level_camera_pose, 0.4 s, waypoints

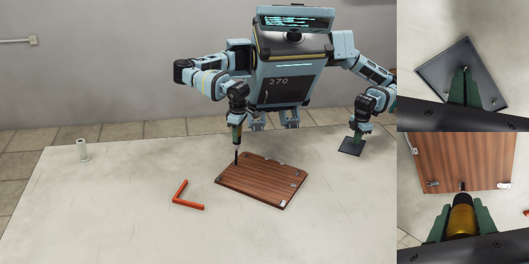R 138 829 1315, 0 100 0, -43 0 -90, 35. L 726 980 1482, 0 100 0, 22 0 -98, 2. Base. Camera 995, -2 52 85, 100 3 0
R534707579500600500457500410035 L681745620500600500522500402002 B500500500

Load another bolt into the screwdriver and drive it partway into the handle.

R534708579501600501457501410025 L682745620501600500522500403000
